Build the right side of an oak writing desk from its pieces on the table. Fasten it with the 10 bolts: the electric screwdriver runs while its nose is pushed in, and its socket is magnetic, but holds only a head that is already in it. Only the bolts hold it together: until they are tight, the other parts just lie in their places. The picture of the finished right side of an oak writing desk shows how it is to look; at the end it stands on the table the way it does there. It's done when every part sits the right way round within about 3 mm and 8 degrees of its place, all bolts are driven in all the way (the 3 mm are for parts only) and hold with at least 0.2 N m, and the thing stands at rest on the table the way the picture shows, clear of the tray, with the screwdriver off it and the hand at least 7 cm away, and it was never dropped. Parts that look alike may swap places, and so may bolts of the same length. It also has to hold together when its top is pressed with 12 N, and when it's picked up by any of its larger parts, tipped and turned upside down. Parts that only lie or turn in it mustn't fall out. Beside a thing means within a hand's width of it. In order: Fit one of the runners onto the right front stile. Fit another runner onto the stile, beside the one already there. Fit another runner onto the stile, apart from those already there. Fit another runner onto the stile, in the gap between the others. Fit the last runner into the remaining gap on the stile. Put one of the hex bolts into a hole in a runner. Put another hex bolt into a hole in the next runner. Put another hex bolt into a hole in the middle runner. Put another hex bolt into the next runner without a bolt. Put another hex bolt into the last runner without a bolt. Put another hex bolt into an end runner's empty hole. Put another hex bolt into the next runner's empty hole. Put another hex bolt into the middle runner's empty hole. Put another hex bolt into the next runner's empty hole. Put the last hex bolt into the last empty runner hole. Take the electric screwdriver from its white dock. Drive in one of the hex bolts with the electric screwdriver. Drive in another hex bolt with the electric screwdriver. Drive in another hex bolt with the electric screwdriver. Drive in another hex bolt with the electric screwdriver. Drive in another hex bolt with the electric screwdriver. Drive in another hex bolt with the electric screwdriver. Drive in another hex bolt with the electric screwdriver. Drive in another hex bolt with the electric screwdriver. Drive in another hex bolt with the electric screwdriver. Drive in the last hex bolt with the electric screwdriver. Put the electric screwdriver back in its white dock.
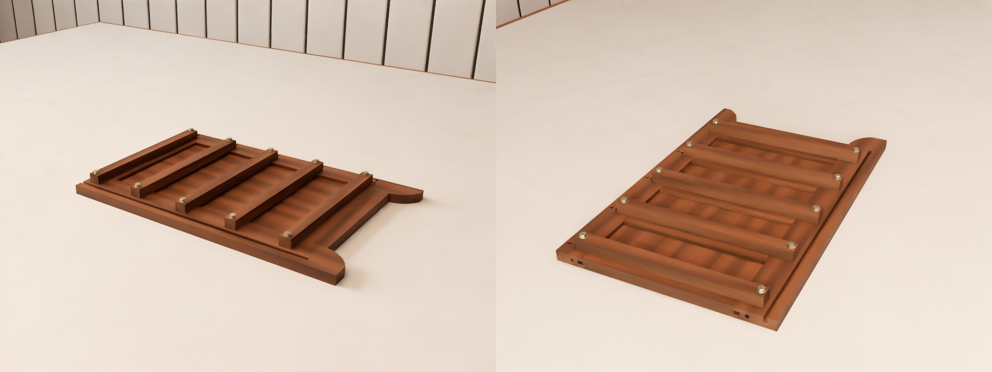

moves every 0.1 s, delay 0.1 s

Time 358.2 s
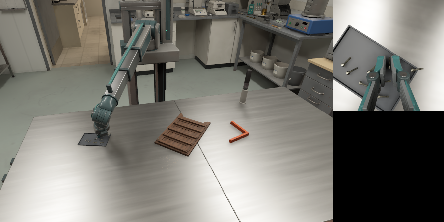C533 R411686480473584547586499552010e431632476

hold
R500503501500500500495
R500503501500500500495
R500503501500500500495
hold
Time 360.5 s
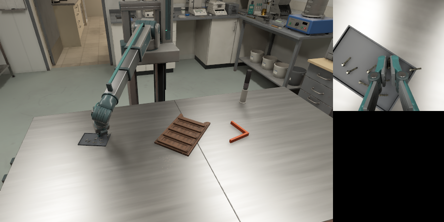C533 R412683480474586543585499553007e432628478

R541469502477489485500
R556472505474487482500
R564477506475487481500
R568482506476488482500
R570487504477489482500
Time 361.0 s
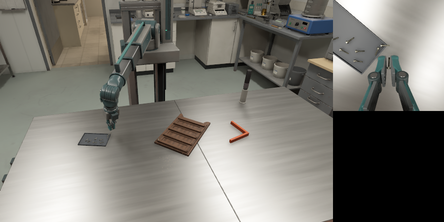C533 R432673481491599510575500566006e442612499

R571490503479489482500
R571491502479489482500
R572493502480489481500
R573495501480490480500
R574499501481489479500
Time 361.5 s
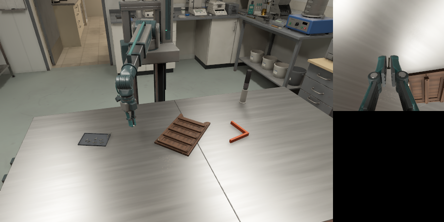C533 R460670482515597483565503576006e454610516

R574502501481489478500
R572507502480488476500
R567512502479488474500
R556517501480488474500
R540520500483490477500
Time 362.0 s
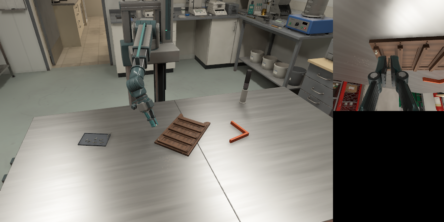C533 R487673483548580464553506584006e461620527

R524520499488493482500
R511518499492496489500
R504515500
hold
hold
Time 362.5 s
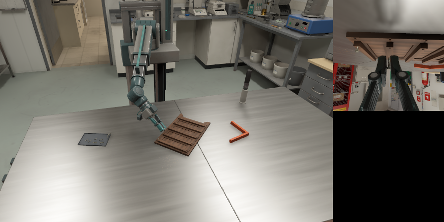C533 R493679483562566459549508587006e460632529

hold
hold
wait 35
R500502500499500499500
R499505500498500497500
R498507500497500496500
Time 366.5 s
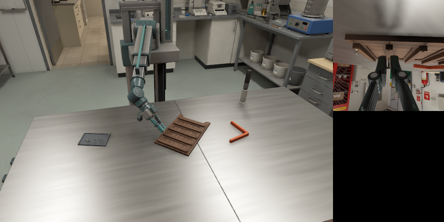C533 R494680483563565458549508587006e459633530

R498507500
R499506500
R500505500
R500504500
R500503500
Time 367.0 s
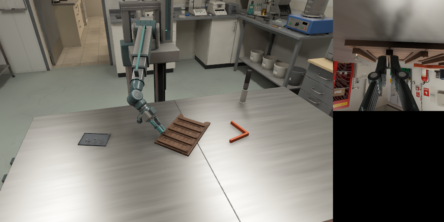C533 R493683483565563457549509587006e458636530

R499503500
R499503500
R500503500
R500503500
R500503500
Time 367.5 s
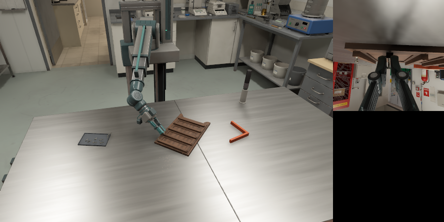C533 R493684483565563457549509587006e458637530

hold
hold
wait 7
R500500500500500500505
R500500500500500500504
hold
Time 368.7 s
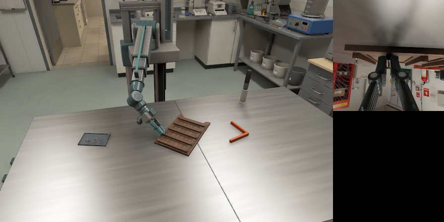C533 R493684483565563457549509587008e458638530

hold
hold
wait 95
R500499500500499500500
R500494500500498500500
R499488501501492502500
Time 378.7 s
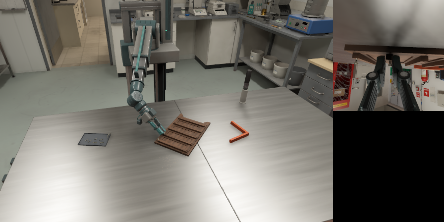C533 R493684483565563457549508587011e458637530

R497483501502480506500
R493482502504467510500
R488483501504459512500
R483485500504454514500
R478487500502453515500
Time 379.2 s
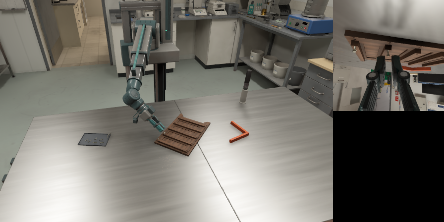C533 R491678483569571482516509598011e454628514

R474489500500452515500
R470490499498452515500
R467491499497452514500
R465491498495452514500
R463491497493452513500
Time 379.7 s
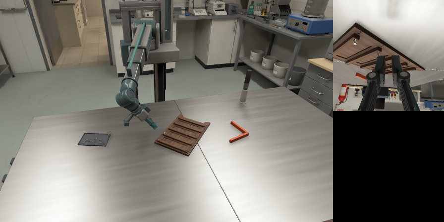C533 R480674483551583520452508588011e453619494

R462491497491452512500
R460491497490452511500
R459493496488452510500
R458495495487452508500
R458497493486452506500
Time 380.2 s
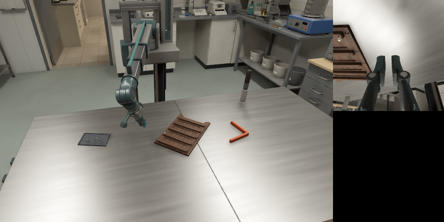C533 R464670481520593531409506540011e455612489

R458498493486452504500
R458499491485453502500
R458499490485453500500
R458498491485453498500
R458498492485452496500
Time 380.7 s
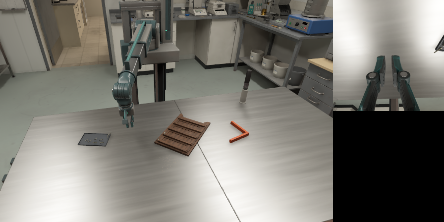C533 R448670477500598517403505476011e449609494

R458498494486452495500
R459500494487452493500
R460501494488453491500
R462503494490453489500
R463503495491453488500
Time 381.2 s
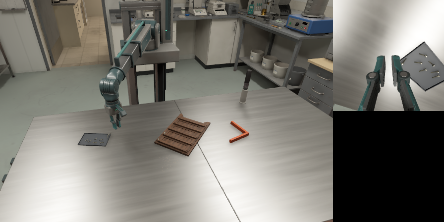C533 R433669475505600500438503422011e432609500

R464504496493453487500
R466504496494453486500
R467505495496452485500
R469506495499452485500
R469507496501452485500
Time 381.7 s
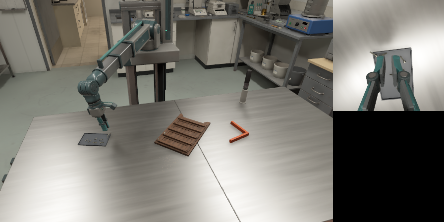C533 R419671473524597500498501400011e410612496

R471507497503453485500
R474508498505453485500
R477509499507453486500
R482511500508454488500
R487512500509458490500
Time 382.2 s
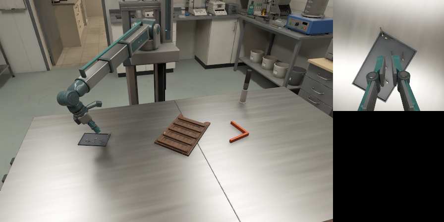C533 R408674473535590525559500419011e396619479

R491512501508465492500
R495512500506477495500
R497511500504487497500
R498507500
hold
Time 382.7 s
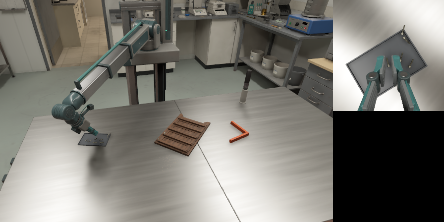C533 R405678473530584546585499447011e396626469

hold
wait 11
R500501500
R500502500500498500500
R501504500500495500500
R503505499500493501500
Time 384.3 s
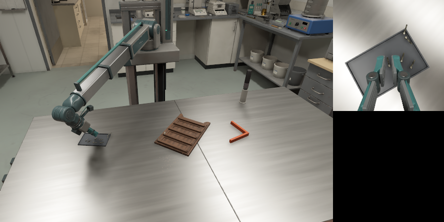C533 R405679473529584547586499449011e397627469

R503504499500494501500
R502503499500496501500
hold
hold
hold
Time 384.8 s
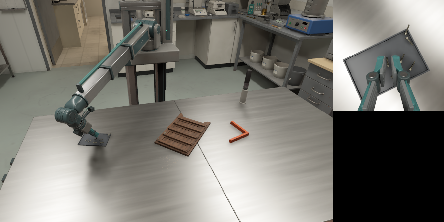C533 R406680473525584548589500454011e399628468

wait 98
R500502501
R499505501500501500500
R499509502500503499500
R499511502500505499500
R500512501
R500512499500503500500
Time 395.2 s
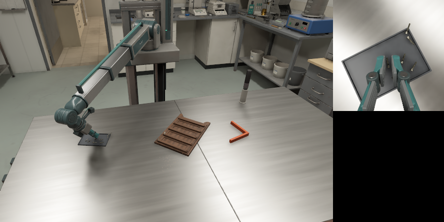C533 R405683474527584547587499451011e398631469

R500510499
R500507499
hold
hold
hold
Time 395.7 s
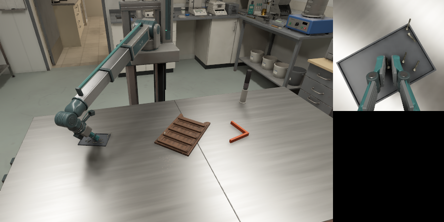C533 R405686473528584547586500449011e397633469

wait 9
R500501500500500500495
R500501500500500500495
R500501500500500500495
hold
hold
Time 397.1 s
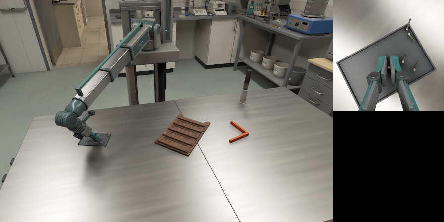C533 R405686473528584547586500449007e397633469

hold
hold
hold
hold
hold
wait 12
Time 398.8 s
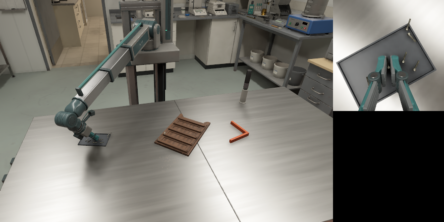C533 R405686473528584547586500449006e397633469

hold
hold
hold
hold
hold
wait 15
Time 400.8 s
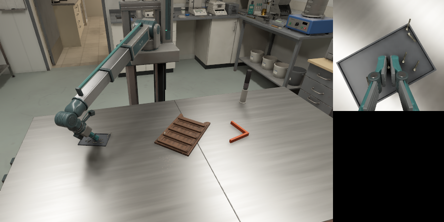C533 R405686473528584547586500449006e397633469

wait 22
R500498500
R500493501499500500500
R505484502495500502500
R513475504489500506500
R527470507482499509500
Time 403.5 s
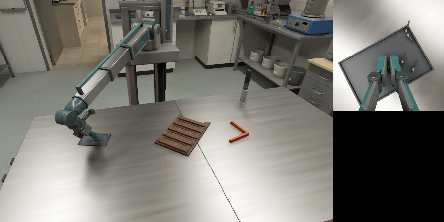C533 R406682474526586543586499449006e399628471

R542470511478498512500
R554473514476498512500
R563478515476498511500
R566482515477498509500
R566485515478498508500
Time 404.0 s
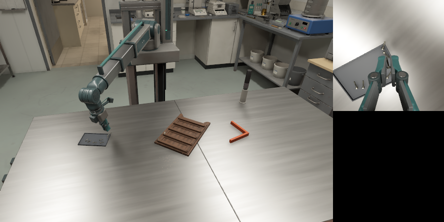C533 R427672479511598515588497452006e426613493

R565487516479498507500
R565489518479498507500
R566492519480498506500
R567495519480498506500
R568497518480498506500
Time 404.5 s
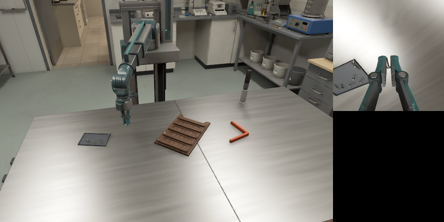C533 R453669486501599488590493456006e453608516

R568498517480498505500
R568498516479498505500
R567499516479497505500
R567502516478497505500
R568505516477496504500
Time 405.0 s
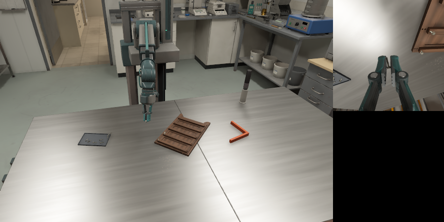C533 R479668492494592460592489461006e479611538

R567511515474496504500
R565517515472496504500
R555521514473495504500
R541522510476495503500
R526521506482495501500
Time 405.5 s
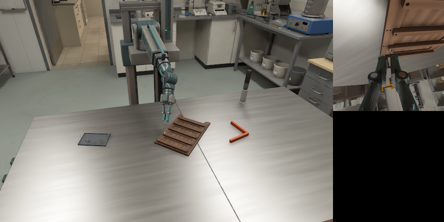C533 R502675497491572431594484471006e499624558

R514518502
R507513501
hold
hold
hold
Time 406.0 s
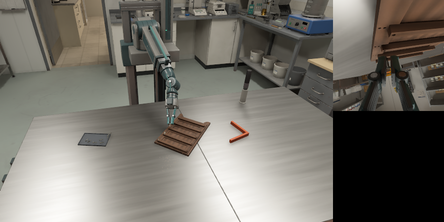C533 R506680498493565424595481475006e501631561

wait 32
R500502500
R499504499
R499506499
R499506499
R499505500
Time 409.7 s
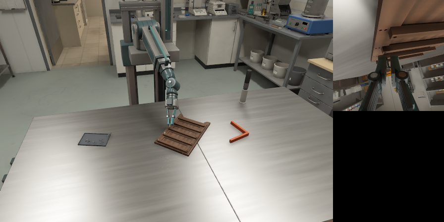C533 R506681497493565424595481475006e500632561

R499505500
R499504501
R500504501
R500503501
R500503501
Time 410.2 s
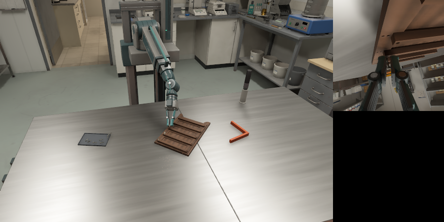C533 R505683498493565424595481475006e500634561

hold
R500502500
R500502500
hold
hold
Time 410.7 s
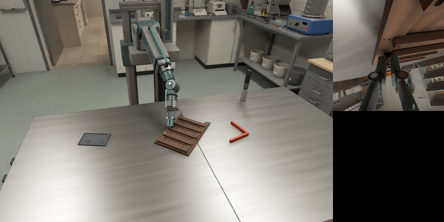C533 R505684498493565424595481475006e500634561

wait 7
R500500500500500500504
hold
hold
hold
hold
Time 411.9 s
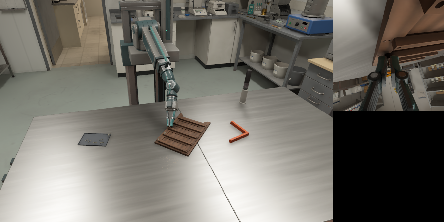C533 R505684498493565424595481475006e500634561

hold
hold
hold
hold
hold
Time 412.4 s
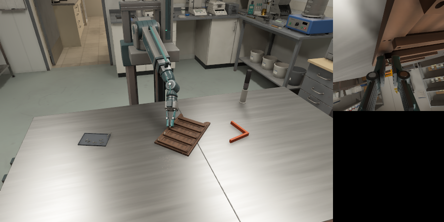C533 R505684498493565424595481475011e500634561

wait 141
R500499500
R500495500501501500500
R498488499503503500500
R489480497509509498500
R478475495517516497500
R462473490523521494500
R450476486526522492500
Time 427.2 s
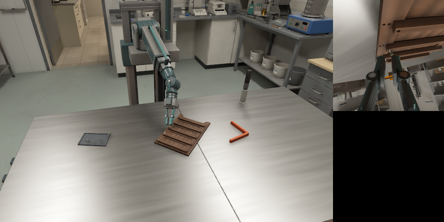C533 R501677497487573433591483463011e499624554

R440480483525522490500
R436485481523521489500
R435488481521520489500
R435491481519518488500
R433494480518517488500
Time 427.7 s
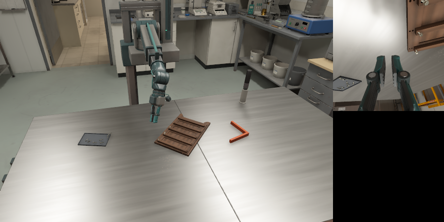C533 R478670490483592465574488434011e480611531

R432497480517517487500
R430498480516517487500
R430498480515517486500
R430497481514516486500
R432498482513516485500
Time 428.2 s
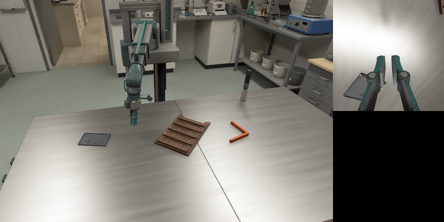C533 R451669482496599489555493417011e451608511

R433500481512516484500
R435502480511517482500
R436505478511518480500
R436508478510519478500
R437514477509520475500
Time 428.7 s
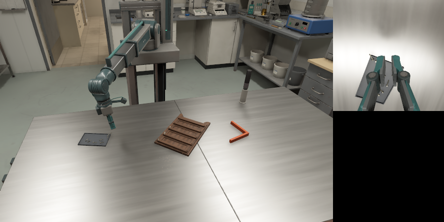C533 R426669474520598504533497406011e416611494

R441518479508521474500
R455521483506520475500
R470520489504516479500
R484517495502511486500
R492513499
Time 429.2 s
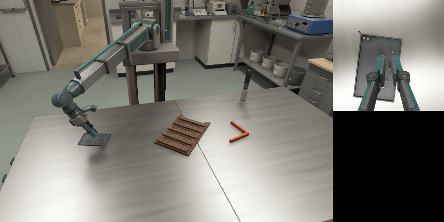C533 R406676467551586503507499400011e386624487

R497508500
hold
hold
hold
hold
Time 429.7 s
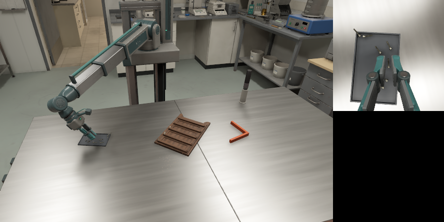C533 R405679467555584501503500400011e384626488

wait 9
R500501500
R500504500
R499509500500499500500
R499513500500498500500
R499516500500497500500
R500515500
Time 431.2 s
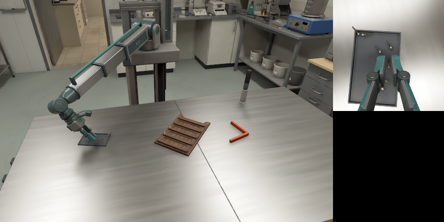C533 R405682467555584502505500400011e384629487

R500513501
R500510501
R500508501
hold
hold
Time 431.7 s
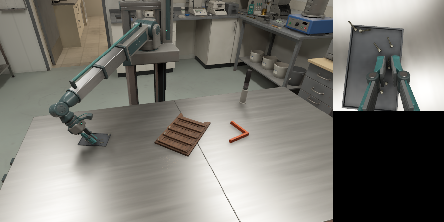C533 R405686467555584503506500400011e384633487

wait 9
R500501500500500500495
R500501500500500500495
R500501500500500500495
R500501500500500500493
hold
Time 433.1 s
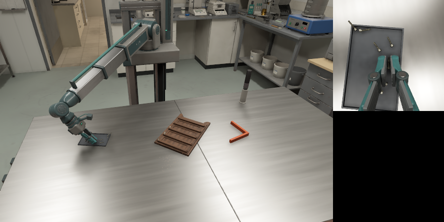C533 R405686467555584503506500400006e384633487

hold
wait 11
R500500500
R500495500500500501500
R503489501500499503500
R510479504499494509500
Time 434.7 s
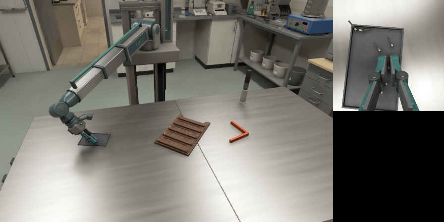C533 R405685467554584503506500400006e384631487

R521473509498488517500
R535471514497484522500
R548473520496482525500
R557478523495482525500
R562482525494483523500
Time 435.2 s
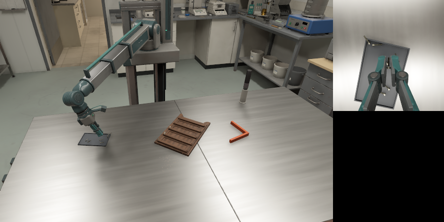C533 R419675473528596507525500403006e410616492

R565486526493484521500
R565489526493485519500
R564490527492486518500
R564491527492487517500
R564492526491487517500
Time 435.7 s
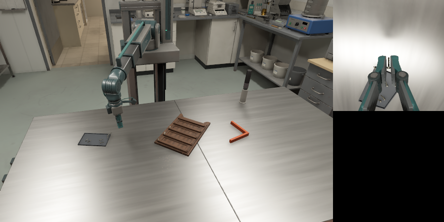C533 R444671483500600501545501411006e446610507

R566493525491487516500
R567495525491487516500
R568497526490487515500
R568498527489487515500
R568498528489486515500
